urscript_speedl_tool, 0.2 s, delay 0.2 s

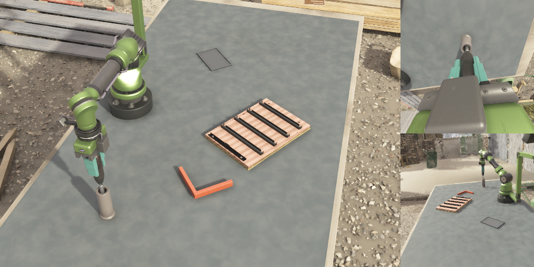R -304 997 996, 0 100 1, -30 1 -95, 30. Camera 1203, -1 66 75, 100 2 0

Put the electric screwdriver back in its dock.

speedl(in_tool([0.001, 0.000, 0.004, 0.00, 0.00, 0.00]), a=5)
rq_move(254)
